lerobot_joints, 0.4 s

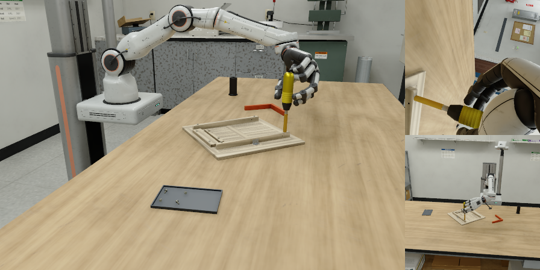R joints 0 54 53 -95 81 6, 807 -253 910, -36 -80 -48, 91 -41 -1, 42, tips 21 35 177, 34 98 178, 9 98 179, -14 57 94, -31 56 84. Torso joints 380. Base. Camera 857 -1341 1167, -28 90 -34, 96 29 -1
{"j1.pos": 0.2, "j2.pos": 54.3, "j3.pos": 53.5, "j4.pos": -95.1, "j5.pos": 80.9, "j6.pos": 5.6, "grip.pos": 31, "thumb_x.pos": 21.5, "thumb_y.pos": 34.7, "thumb_z.pos": 176.9, "index_x.pos": 33.7, "index_y.pos": 98.3, "index_z.pos": 178.5, "middle_x.pos": 8.7, "middle_y.pos": 98.1, "middle_z.pos": 178.5, "ring_x.pos": -14.0, "ring_y.pos": 57.1, "ring_z.pos": 93.6, "little_x.pos": -30.6, "little_y.pos": 55.6, "little_z.pos": 84.3, "t1.pos": 380.0, "forward.pos": 0.0, "left.pos": 0.0, "turn_left.pos": 0.0}

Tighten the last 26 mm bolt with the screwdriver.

{"j1.pos": 0.2, "j2.pos": 54.3, "j3.pos": 53.5, "j4.pos": -95.1, "j5.pos": 81.0, "j6.pos": 5.5, "grip.pos": 18, "thumb_x.pos": 21.6, "thumb_y.pos": 43.9, "thumb_z.pos": 176.9, "index_x.pos": 33.8, "index_y.pos": 86.2, "index_z.pos": 178.6, "middle_x.pos": 8.7, "middle_y.pos": 87.7, "middle_z.pos": 178.6, "ring_x.pos": -14.1, "ring_y.pos": 57.2, "ring_z.pos": 92.9, "little_x.pos": -30.4, "little_y.pos": 55.6, "little_z.pos": 84.3, "t1.pos": 380.0, "forward.pos": -0.1, "left.pos": 0.1, "turn_left.pos": 0.0}
